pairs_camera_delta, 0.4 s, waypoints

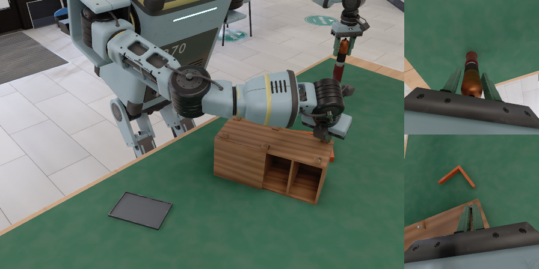R 340 6 1014, 28 42 86, 82 36 -45, 6. L 568 -333 1499, 0 82 58, -99 9 -12, 46. Base. Camera 752, -1 -82 -58

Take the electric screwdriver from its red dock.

R: position x=+0 y=+0 z=+0 grip=-6 | L: position x=+0 y=+0 z=+0 rotation rx=+0.0 ry=+0.0 rz=-0.1 grip=-42 | base forward=+0 left=+0 turn_left=+0.0
